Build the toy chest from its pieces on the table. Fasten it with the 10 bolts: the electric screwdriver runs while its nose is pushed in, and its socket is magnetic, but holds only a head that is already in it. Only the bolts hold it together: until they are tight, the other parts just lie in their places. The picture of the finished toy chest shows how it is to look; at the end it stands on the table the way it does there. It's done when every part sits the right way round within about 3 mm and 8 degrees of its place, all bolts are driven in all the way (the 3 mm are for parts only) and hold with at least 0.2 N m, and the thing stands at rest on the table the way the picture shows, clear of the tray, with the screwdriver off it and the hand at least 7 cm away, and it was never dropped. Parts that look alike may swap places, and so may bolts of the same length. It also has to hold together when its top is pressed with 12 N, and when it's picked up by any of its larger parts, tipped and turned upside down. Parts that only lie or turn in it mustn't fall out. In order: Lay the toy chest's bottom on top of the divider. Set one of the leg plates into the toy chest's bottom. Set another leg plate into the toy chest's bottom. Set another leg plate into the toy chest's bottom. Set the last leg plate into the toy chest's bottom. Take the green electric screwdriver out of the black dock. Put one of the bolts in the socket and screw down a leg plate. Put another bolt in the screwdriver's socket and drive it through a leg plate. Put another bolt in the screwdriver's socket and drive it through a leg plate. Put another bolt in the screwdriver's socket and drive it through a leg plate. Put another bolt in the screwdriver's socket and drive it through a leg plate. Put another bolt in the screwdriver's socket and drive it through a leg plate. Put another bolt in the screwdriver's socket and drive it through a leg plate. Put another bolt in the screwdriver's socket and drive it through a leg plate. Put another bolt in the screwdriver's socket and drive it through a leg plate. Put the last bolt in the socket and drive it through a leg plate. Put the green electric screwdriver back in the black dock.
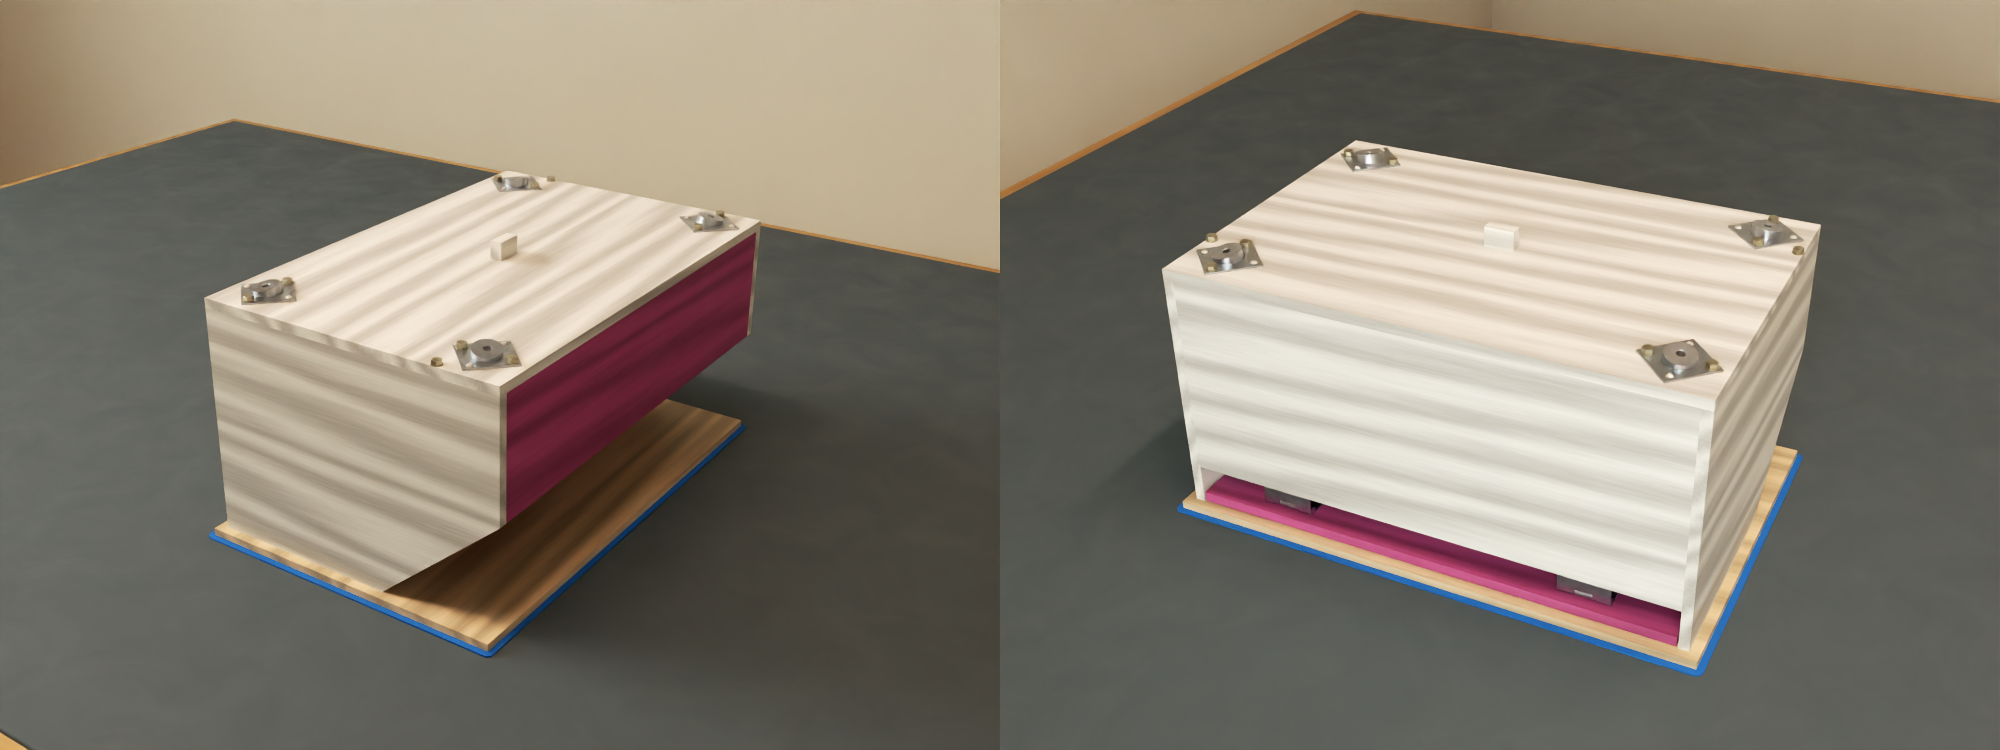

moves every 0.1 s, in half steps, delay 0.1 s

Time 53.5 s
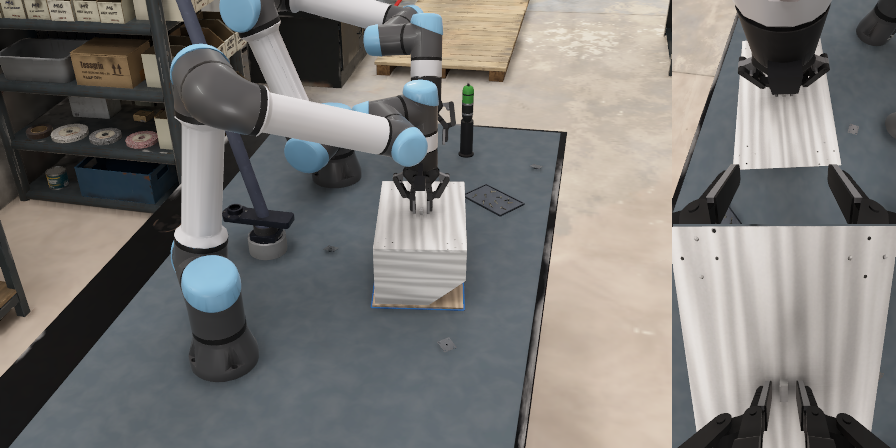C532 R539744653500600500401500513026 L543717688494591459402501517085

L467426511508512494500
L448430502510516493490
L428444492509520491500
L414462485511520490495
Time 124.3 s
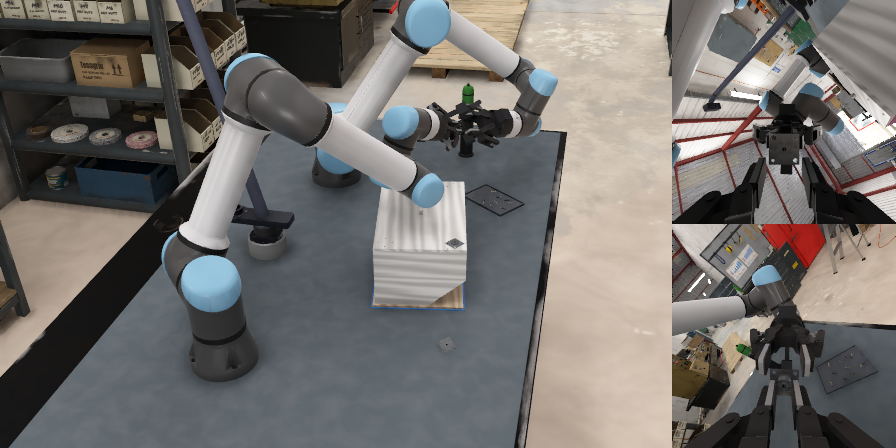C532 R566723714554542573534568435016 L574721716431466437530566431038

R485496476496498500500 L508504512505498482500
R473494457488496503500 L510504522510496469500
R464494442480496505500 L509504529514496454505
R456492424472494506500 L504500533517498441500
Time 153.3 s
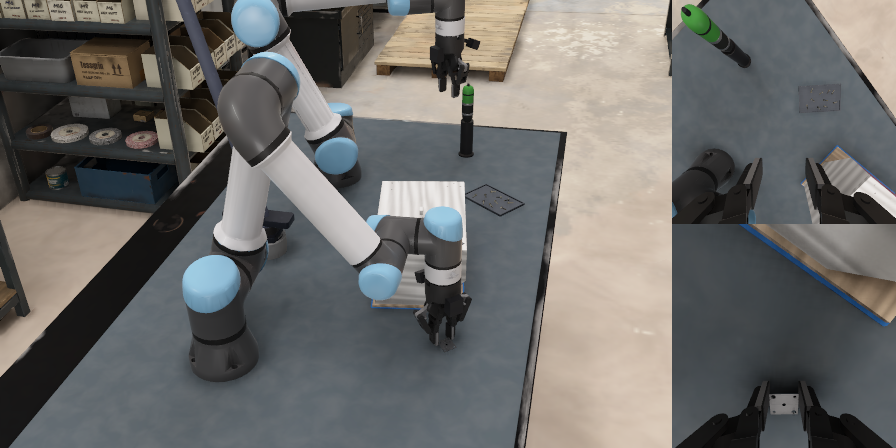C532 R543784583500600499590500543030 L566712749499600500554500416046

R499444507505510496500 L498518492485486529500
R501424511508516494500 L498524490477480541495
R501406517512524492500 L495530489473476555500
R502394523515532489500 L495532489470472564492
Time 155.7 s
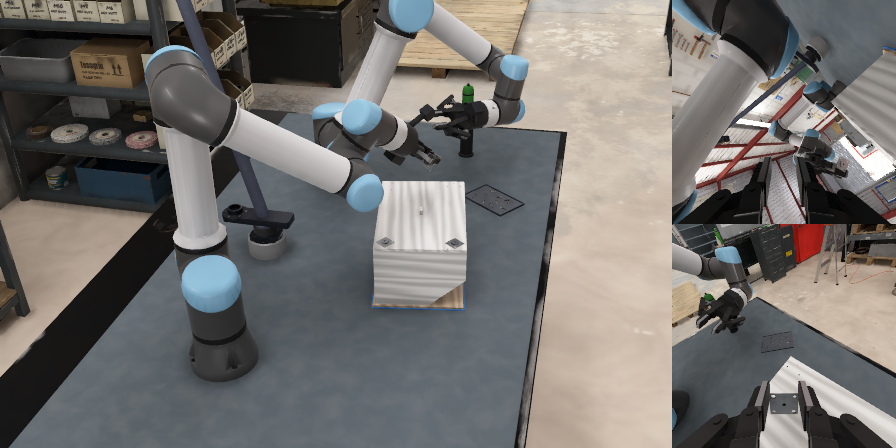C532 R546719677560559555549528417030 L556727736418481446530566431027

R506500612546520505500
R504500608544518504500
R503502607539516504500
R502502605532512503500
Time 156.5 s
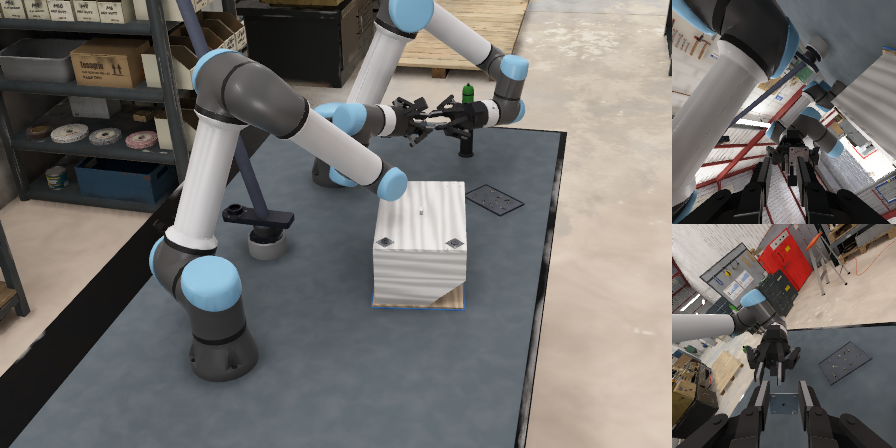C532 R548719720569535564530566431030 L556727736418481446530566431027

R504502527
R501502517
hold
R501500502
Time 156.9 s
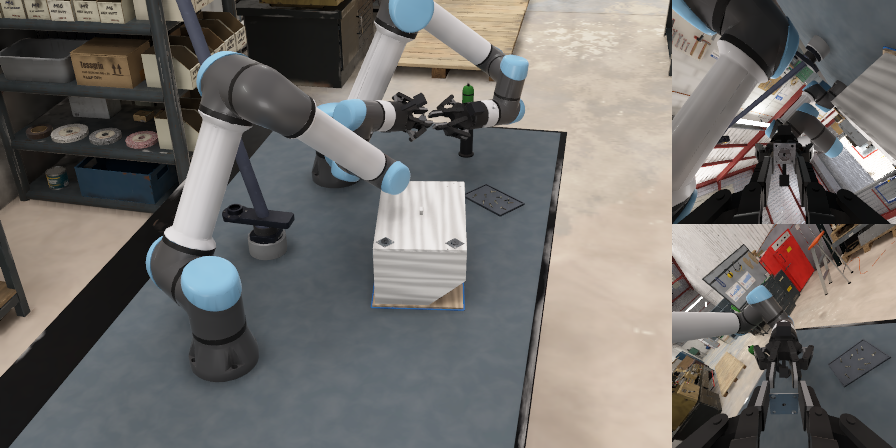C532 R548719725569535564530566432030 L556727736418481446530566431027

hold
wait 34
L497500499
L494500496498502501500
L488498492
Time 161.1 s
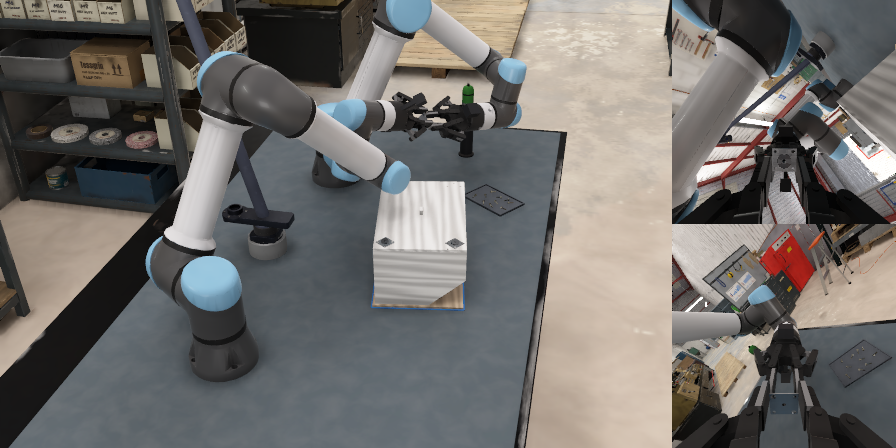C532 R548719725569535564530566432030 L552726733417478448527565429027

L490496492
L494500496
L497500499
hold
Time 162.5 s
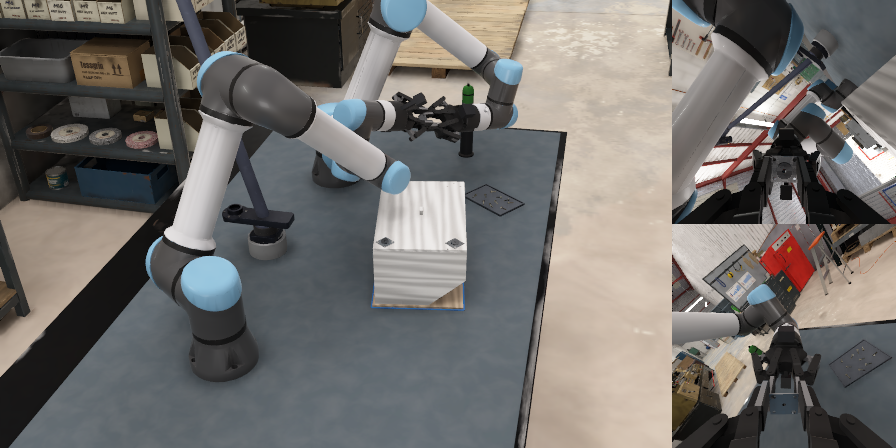C532 R548719725569535564530566432030 L549725731417478448527565429027

L502500499
L503500501
hold
hold
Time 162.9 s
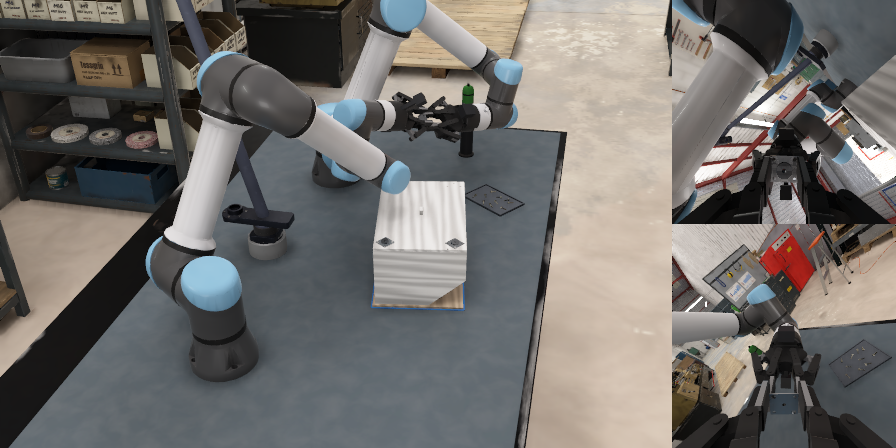C532 R548719725569535564530566432030 L549725731417478448527565429027

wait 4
L500500500500500500494
hold
hold
hold
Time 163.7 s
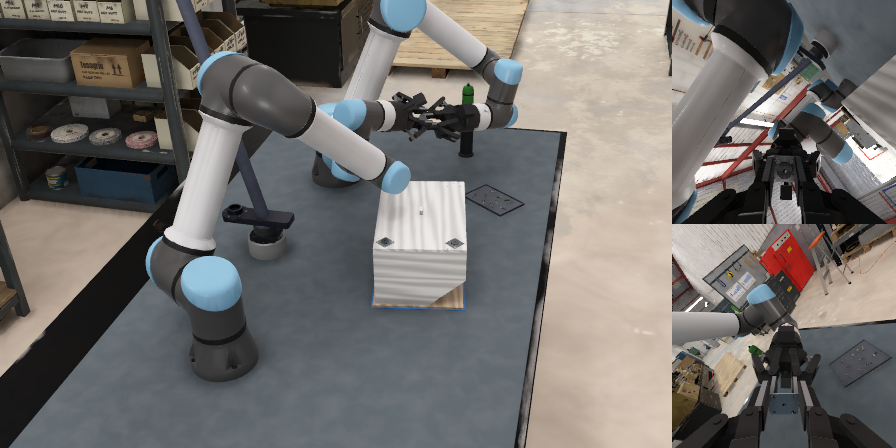C532 R548719725569535564530566432030 L549725731417478448527565429021

L500500500498500501495
hold
L500500500500500500497
L500500500500500500492
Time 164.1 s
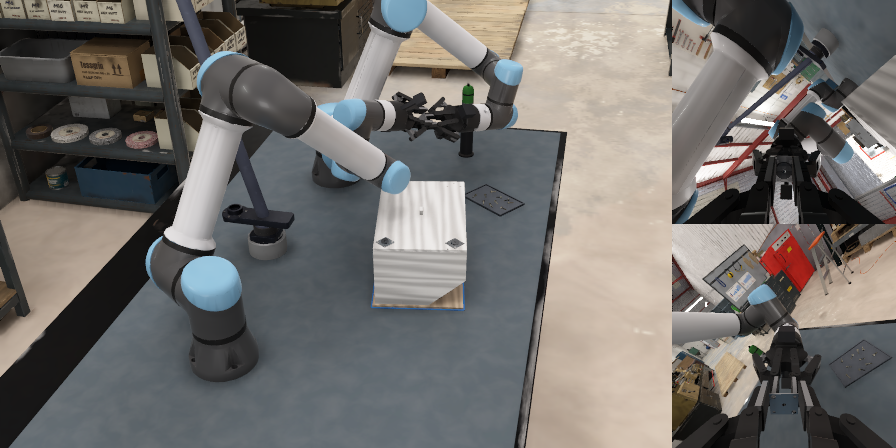C532 R548719725569534564530566432030 L549725731417478449527565429016

hold
hold
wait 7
R500500500500500500515
R500500500500500500508
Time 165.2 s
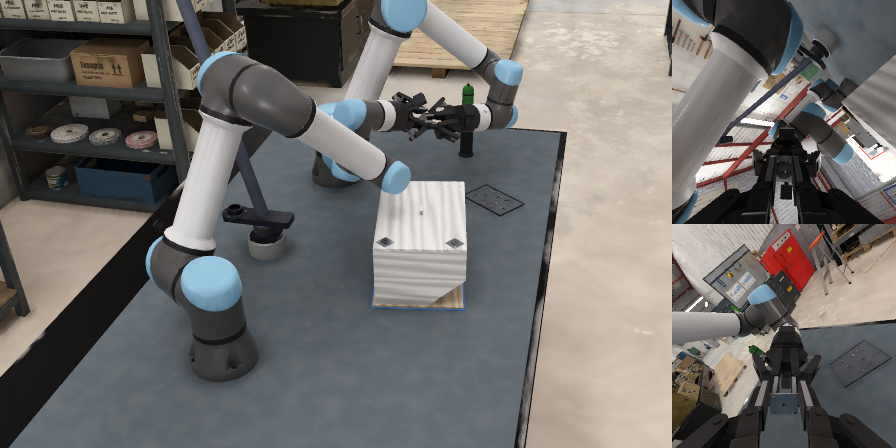C532 R548719725569534564530566432031 L549725731417478449527565429016

hold
hold
hold
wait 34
R499500498 L502500499501500497500
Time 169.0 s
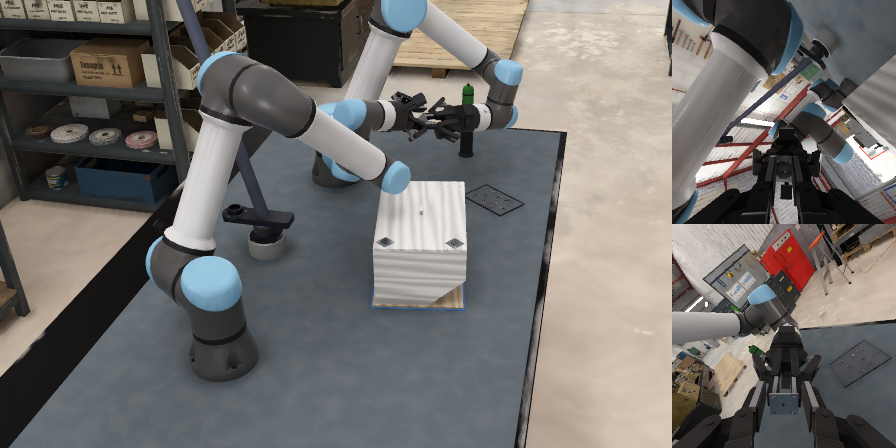C532 R548719725569534564530566432038 L549725731417478449527565429016

R494498487 L508502498501500493500
R489494472 L517504494503500488500
R480492452501502502500 L525508482506500475500
R472492436503502505500 L528508469510500460500
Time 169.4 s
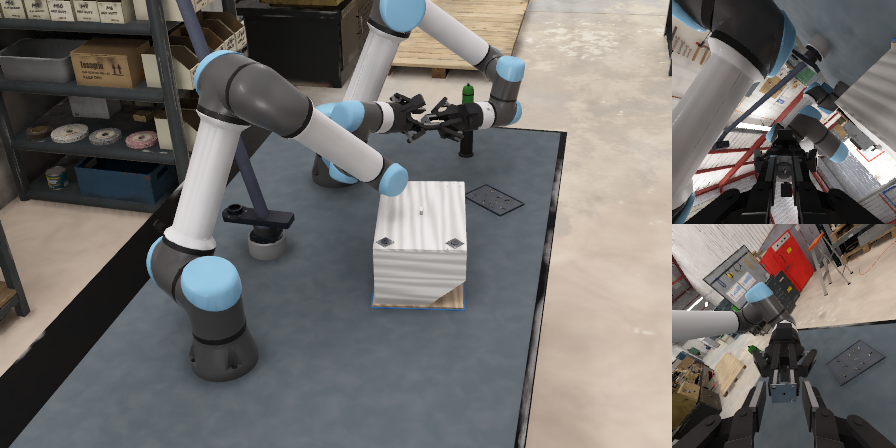C532 R546718719569534564530567432038 L553726729415488448533564430016

R470492417503504512500 L527508454512500446500
R469492400506506517500 L526510442515502433500
R469492395508508523500 L519508436515504429500
R471494394508510527500 L513504432517506428500
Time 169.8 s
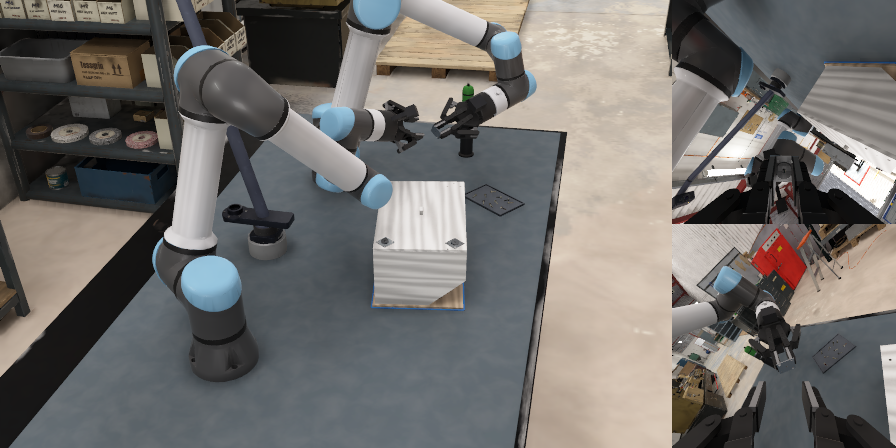C532 R539716699568539563519573434038 L558728718418531452557549435016

R474494391510514531500 L509504430519508427500
R475496390510514531500 L509504430519512427500
R479498388510514531500 L509504430521516426500
R482498389508516532500 L507506429524518427500
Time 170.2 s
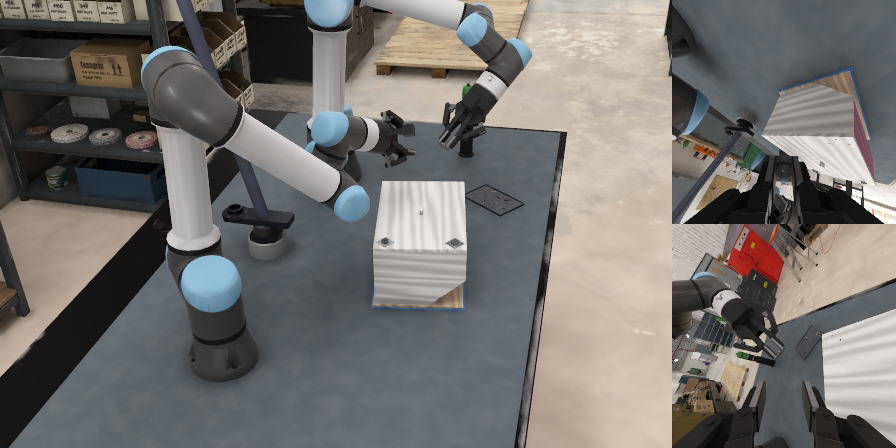C532 R533715675564547560497580440038 L561729703442574467570525433016

R483500391508518532500 L507512430524518429500
R480500390508518532500 L508518432526520433500
R480502390508518532500 L507526439525520440500
R478502391507518530500 L505532449522516448500
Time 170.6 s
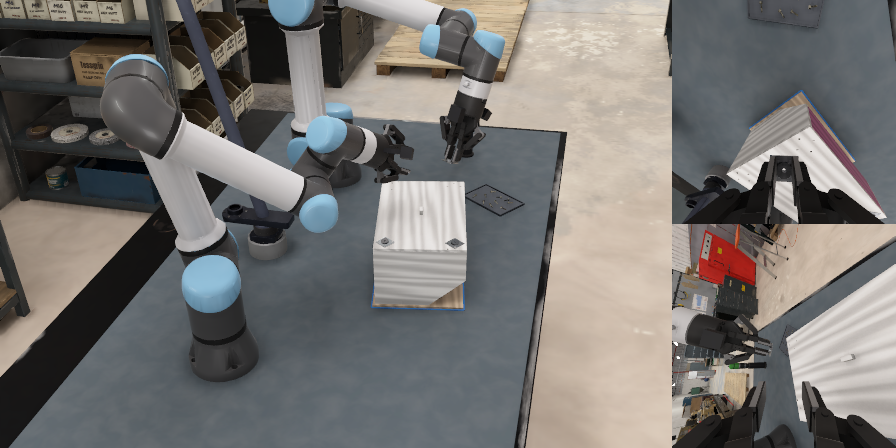C532 R529715652560557556472581448038 L563733689479597490566506425016

R479500388507520530500 L504534461516512459500
R479498388507520530500 L503532474512508473500
R480498390506522528500 L500526487507506486500
R481498392505522529500 L500516496
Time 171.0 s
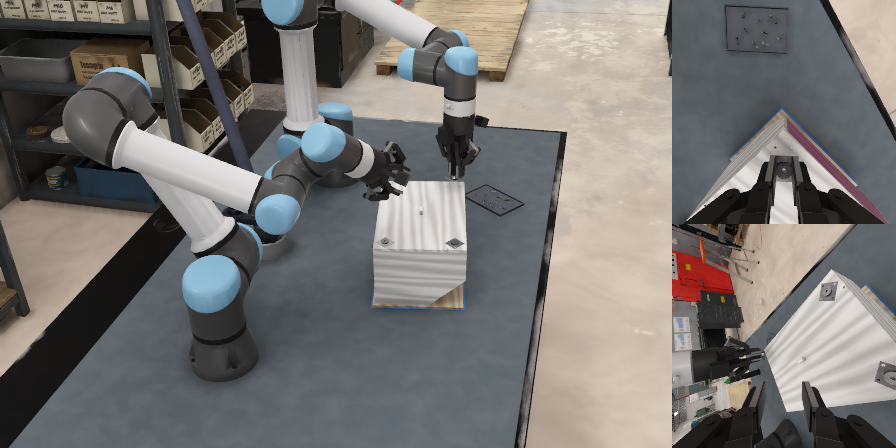C532 R525715628556565552450576459038 L563739683500600500561500421016

R482500389505522529500 L499508498
R482500389506522528500
R480500390505522529500
R479500388505524529500
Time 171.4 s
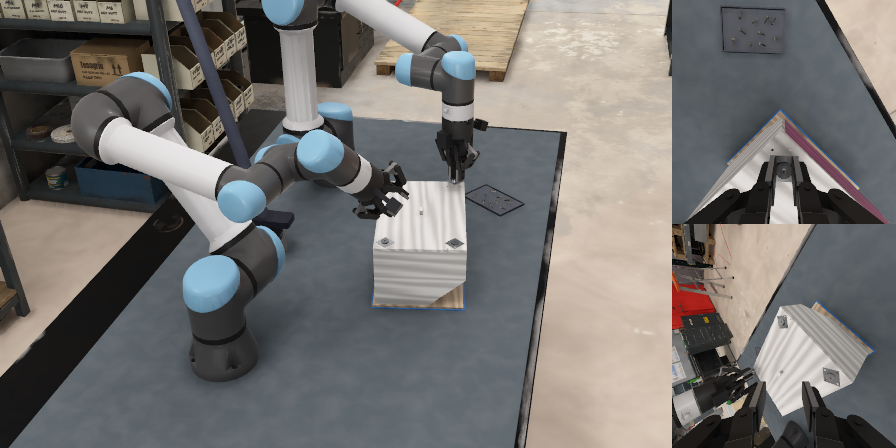C532 R521716604551573547430566472038 L563740683500600500561500421016

R478502391504524527500
R478504391504524527500
R478504391504524527500
R477506394503524525500
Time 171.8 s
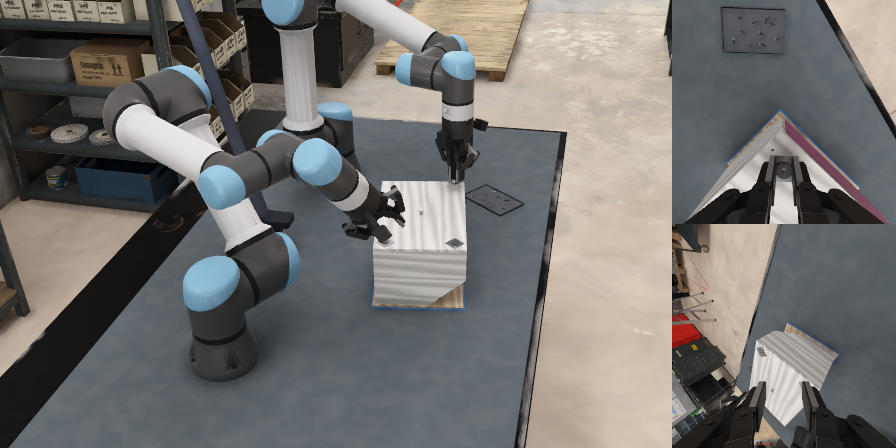C532 R516716581545579541416553489038 L563740683500600500561500421016

R474506393503526525500
R471506390503526525500
R468506389503528525500
R465508391502528523504
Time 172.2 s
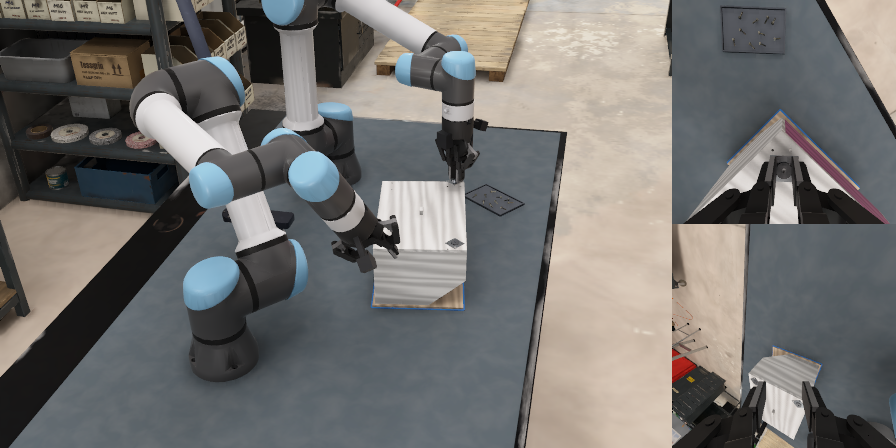C532 R510718558538585535408538507038 L563740683500600500561500421016

R463510392499528522500
R461510392499528522500
R459512393499528522497
R457516394499528522500
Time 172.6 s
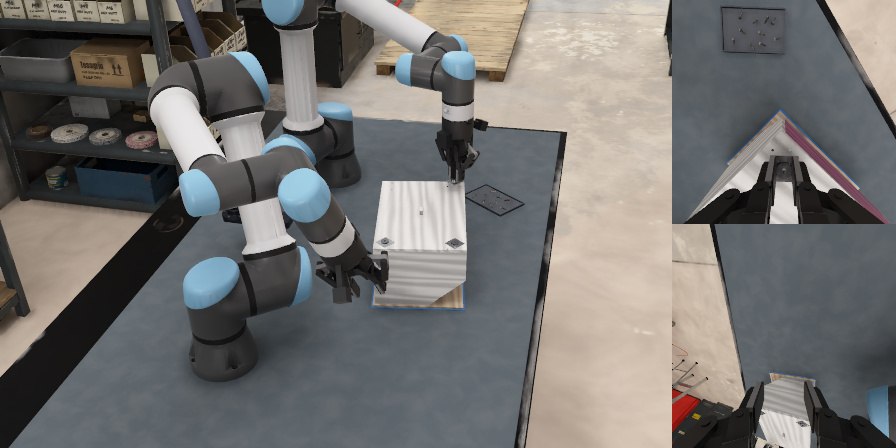C532 R501720536532590529407524527042 L563740683500600500561500421016

R453518398499530521500
R447522405499530521500
R441522406496530520500
R437522412496530520500
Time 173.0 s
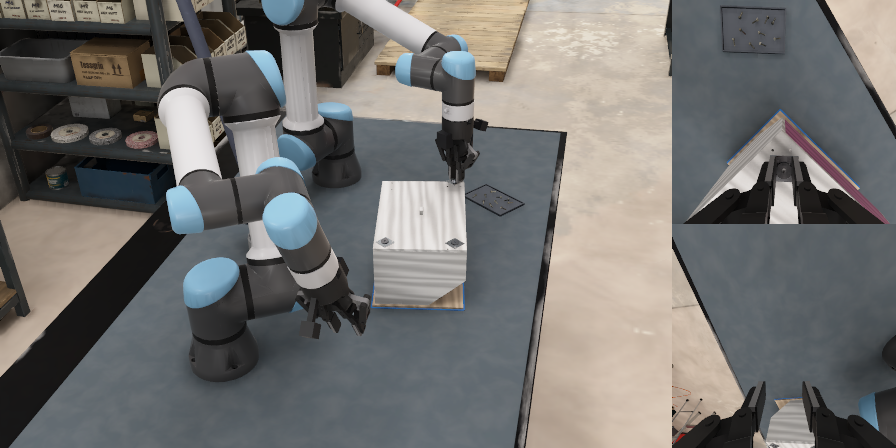C532 R490724515524594523412512547039 L563740683500600500561500421016

R431522417495530518500
R426526422495530518500
R420532431495530518500
R416538442494532516500
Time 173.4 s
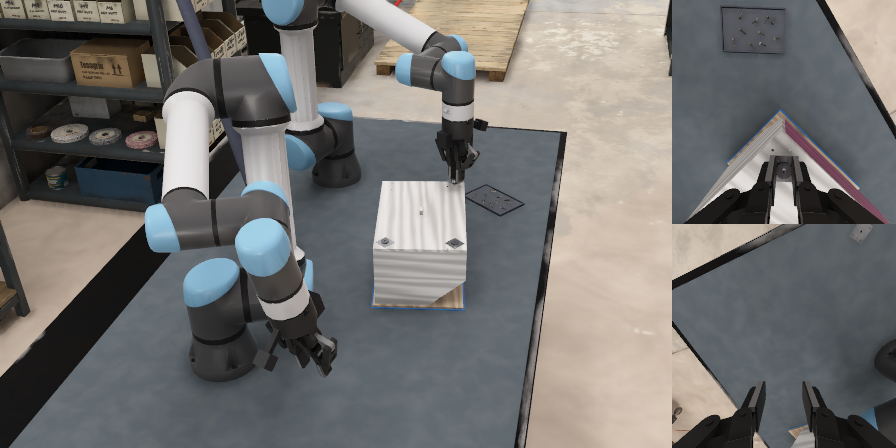C532 R475730498517597516424503565039 L563740683500600500561500421016

R407542453494532516500
R404544463492532517500
R403546472492532515500
R402548479492532515500
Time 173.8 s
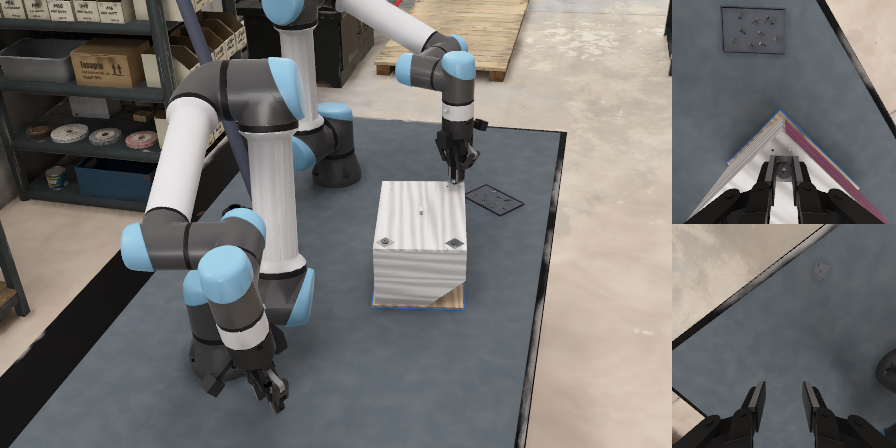C532 R455739490510599508441499581039 L563740683500600500561500421016

R404550483492530515500
R407552484492528512500
R410556487492524512500
R415560489493518510500
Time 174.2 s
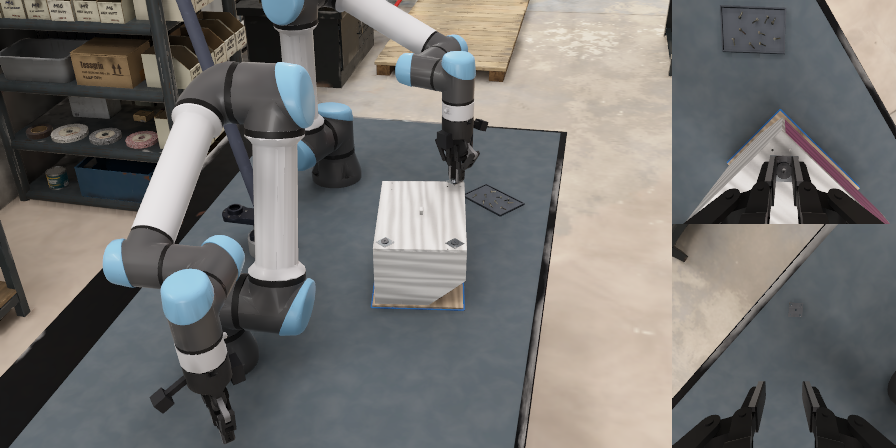C532 R435750487503600502459499591039 L563740683500600500561500421016

R427560490496512506500
R439558491497506503500
R451554494
R462548498
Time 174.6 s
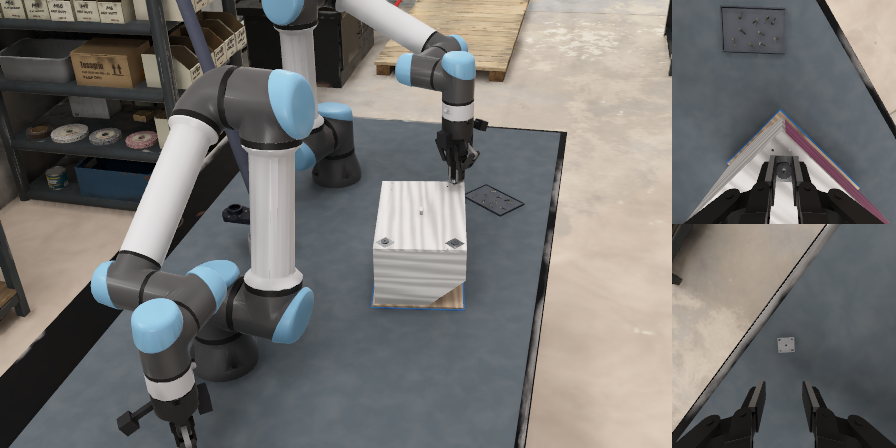C532 R421763485502600501464500593039 L563740683500600500561500421016

R472540497499500503500
R480534496
R488524497
R492514497
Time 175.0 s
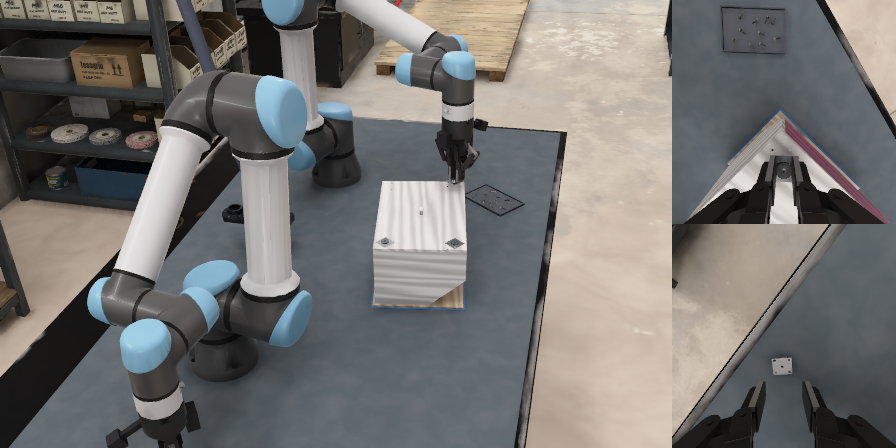C532 R417770485501600500464500593039 L563740683500600500561500421016

R495508498
hold
hold
hold
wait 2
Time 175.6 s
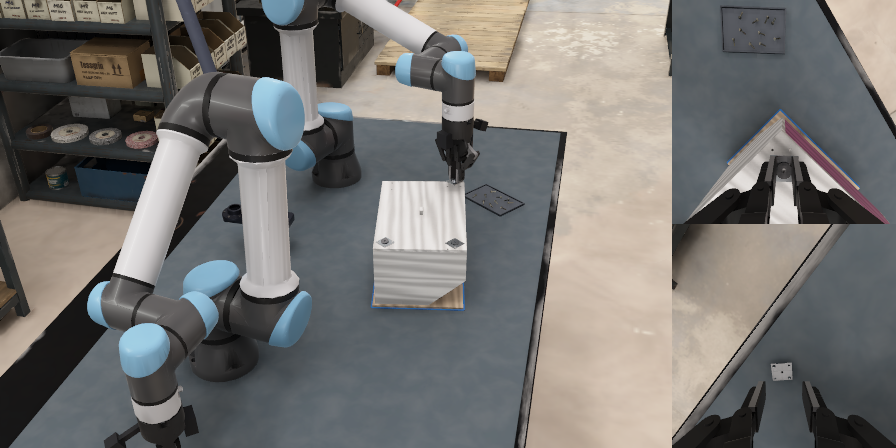C532 R416771484500600500464500593039 L563740683500600500561500421016

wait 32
L501506502
L502512504
L500514504
L499510503
L499508503
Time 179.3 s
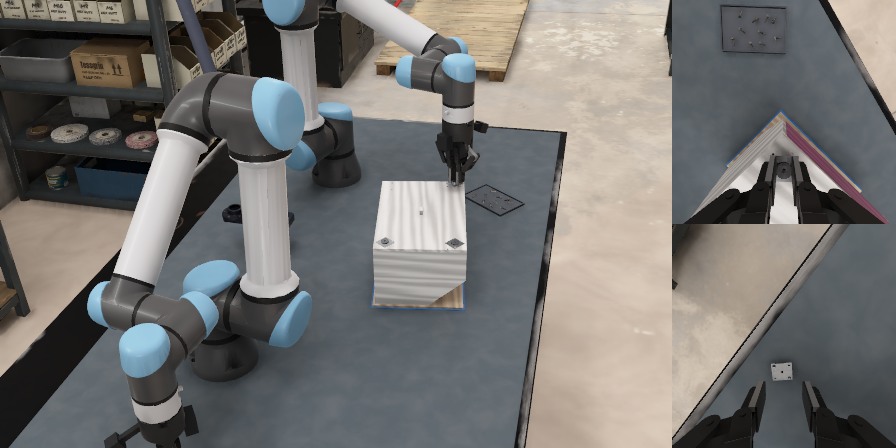C532 R416771484500600500464500593039 L563742683500600500561500421016

L498506501
L500504500
L500502500
hold
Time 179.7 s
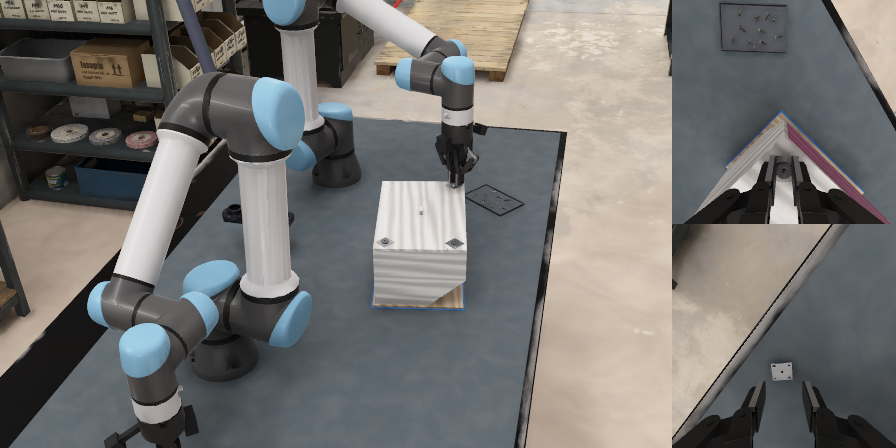C532 R416771484500600500464500593039 L563744683500600500561500421016

L497502499
hold
L499502498
L502502499
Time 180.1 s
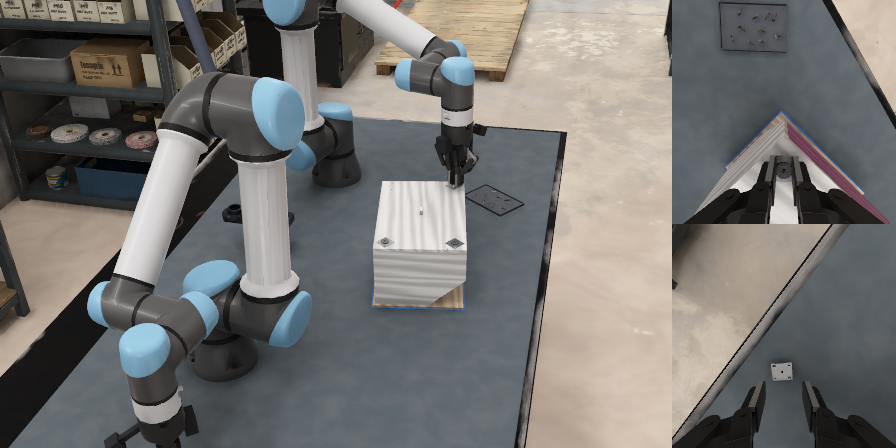C532 R416771484500600500464500593039 L563744683500600500561500421016

hold
L501502502
L500502500
L500502500
hold
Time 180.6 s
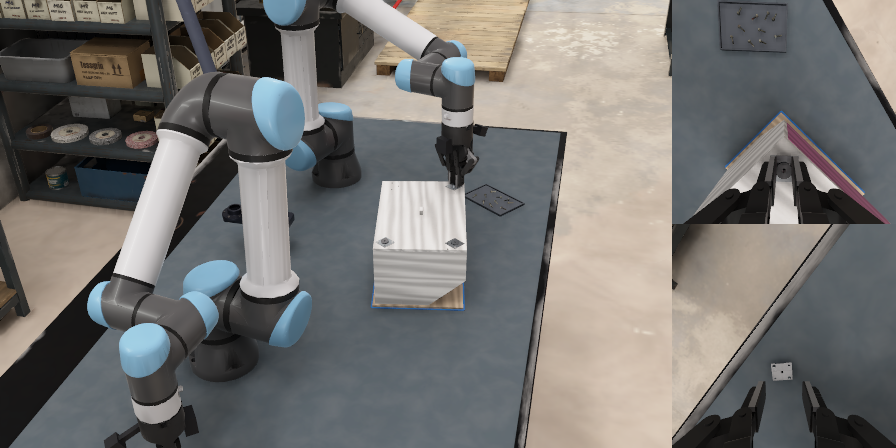C532 R416771484500600500464500593039 L563744683500600500561500421016

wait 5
L500502500500502500514
L500502500500502500508
hold
hold
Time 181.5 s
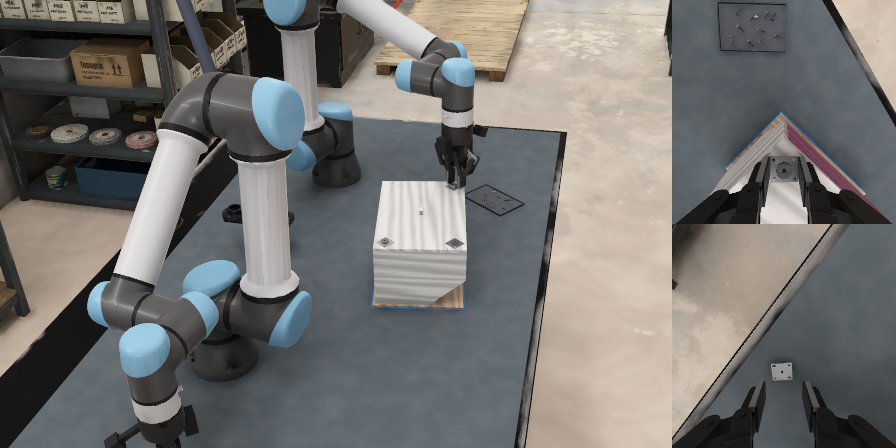C532 R416771484500600500464500593039 L563744683500600500560500420030

hold
hold
hold
hold
L500486500500500500507
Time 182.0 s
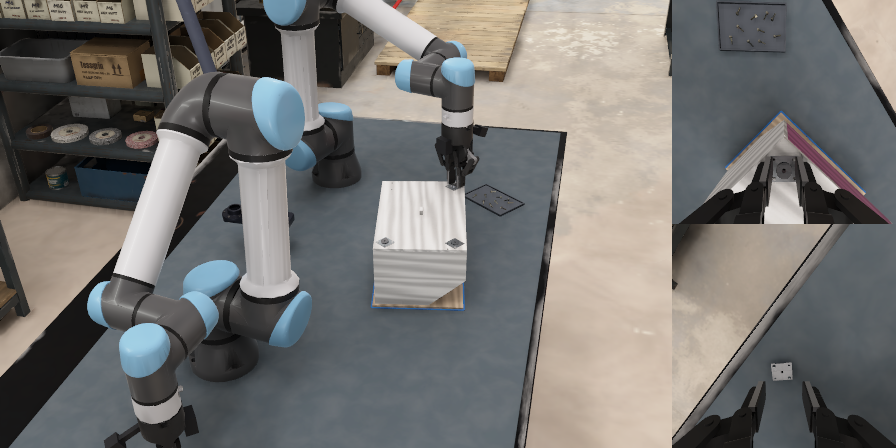C532 R416771484500600500464500593039 L563744683500600500560500420024

L499460498
L499450498500500500508
L498462501
L498482501
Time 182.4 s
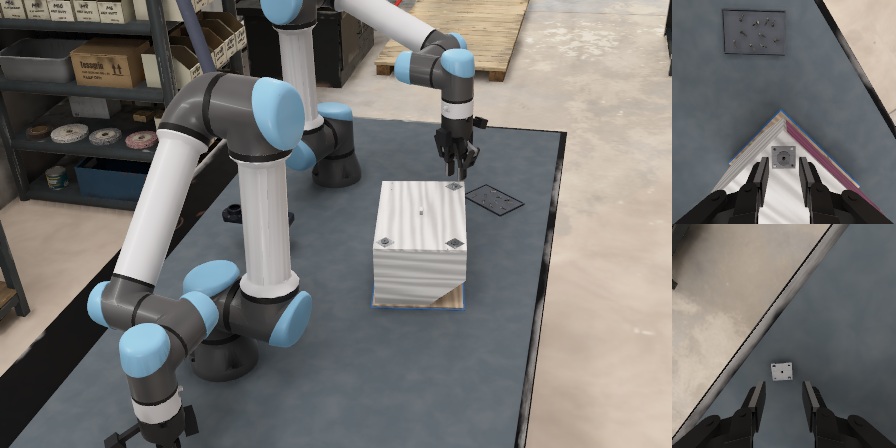C532 R416771484500600500464500593039 L563737683500600500560500420032

L500494500
hold
hold
hold
hold
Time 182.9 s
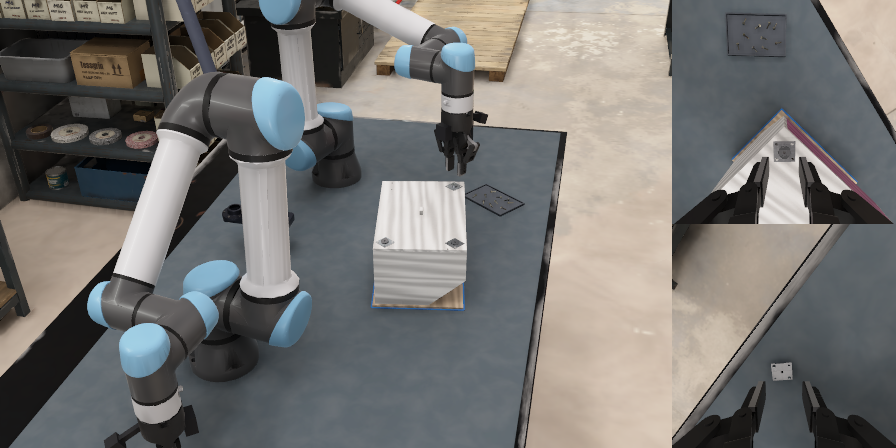C532 R416771484500600500464500593039 L563735683500600500560500420032

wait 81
R497506499
R497512497500498500500
R494522496500496500500
R490530493500494500500
R490536493500492500500
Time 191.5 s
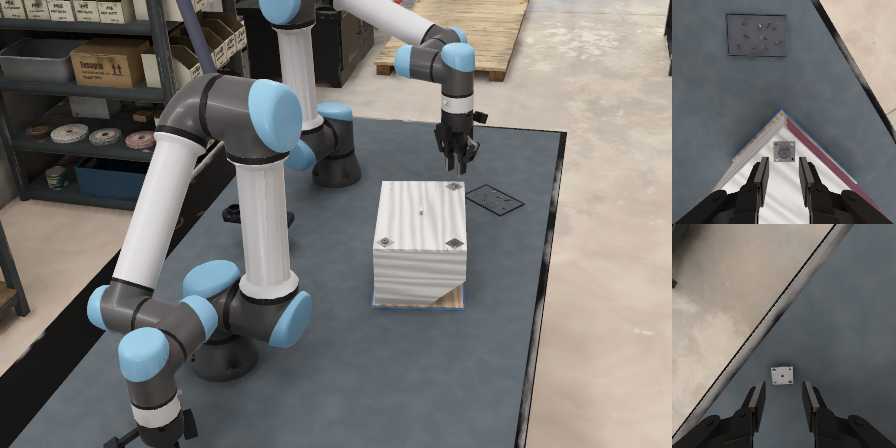C532 R415775484500600500463500593039 L563735683500600500560500420032

R495536494
R498528496498496501500
R499522498
R500516500
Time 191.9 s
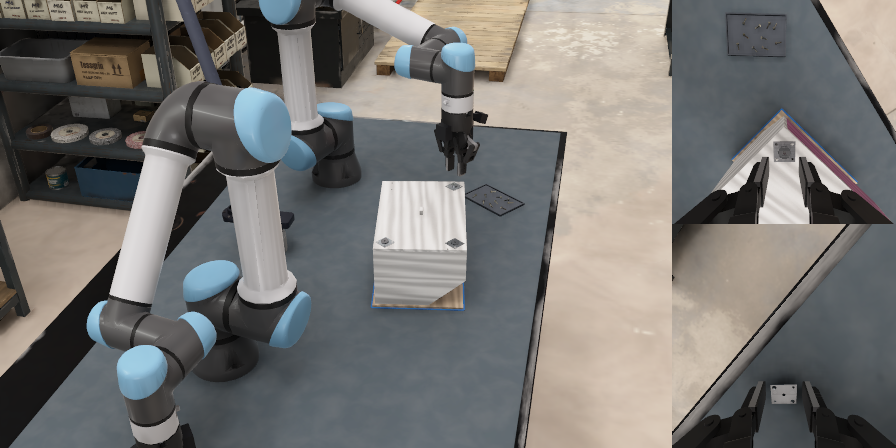C532 R414781482500600500459500591039 L563735683500600500560500420032

R500514500
R500510500
R498508501
hold
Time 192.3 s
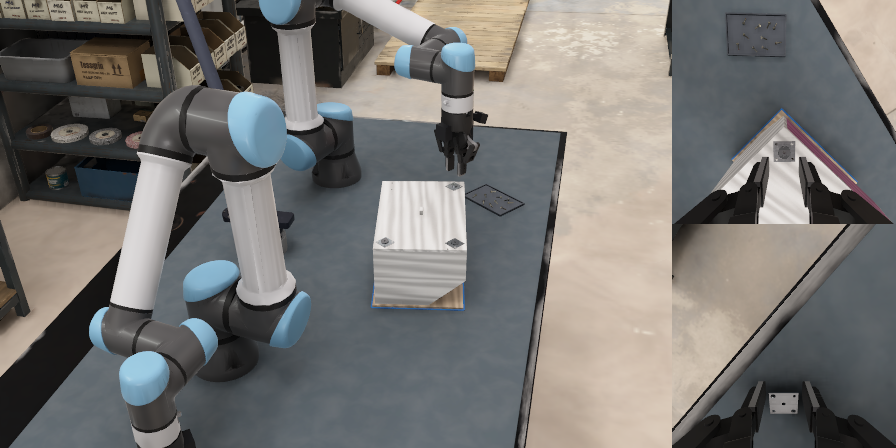C532 R414784482500600500459500591039 L563735683500600500560500420032

hold
hold
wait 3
R500500500500500500496
hold
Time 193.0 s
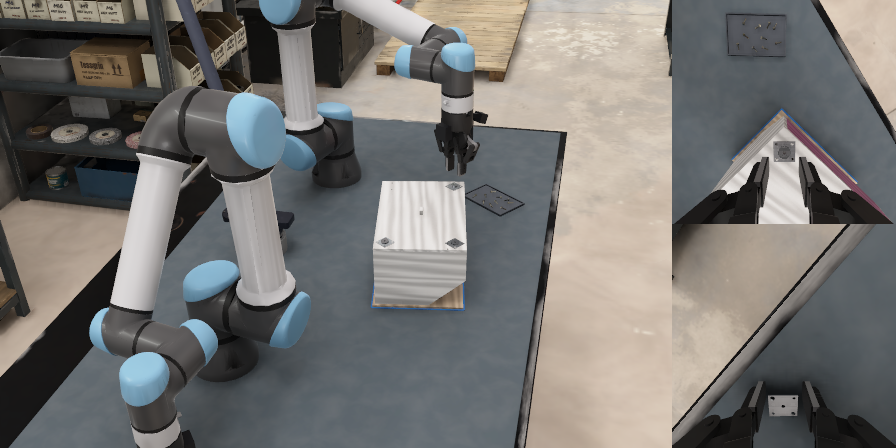C532 R413785483500600500459500591039 L563735683500600500560500420032

hold
R500500500500500500497
R500500500500500500494
hold
